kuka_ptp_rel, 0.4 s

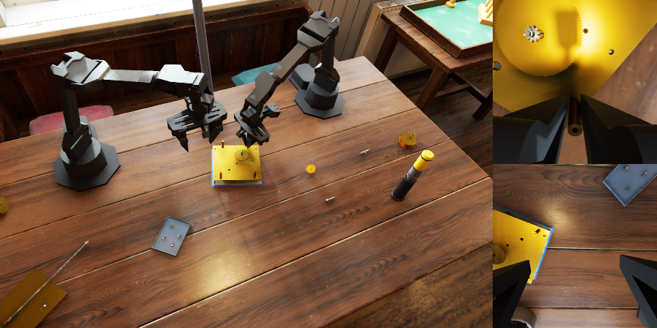R joints 50 11 68 0 102 45, 318 -157 263, -2 -2 -100, 9 -100 2, 66. L joints 70 21 95 1 64 -8, 206 65 47, -3 0 -100, -97 -22 2, 8. Camera 937 -359 1001, -54 31 -78, 42 91 7

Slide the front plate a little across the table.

L: PTP_REL {A1 0.03, A2 -0.08, A3 -1.12, A4 -0.06, A5 2.11, A6 -0.08}
L: GRIP(0.0)
